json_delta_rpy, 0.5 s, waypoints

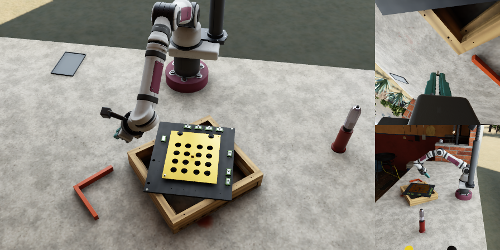R 414 -153 106, -39 -50 -78, 92 -23 -32, 6. Camera 1135 170 966, -67 -10 -73, -15 99 0

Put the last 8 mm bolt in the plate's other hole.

{"arm": {"position": {"x": -6.8, "y": 191.3, "z": 12.0}, "rotation": {"roll": -23.9, "pitch": -0.1, "yaw": 20.3}, "grip": 0.00}}
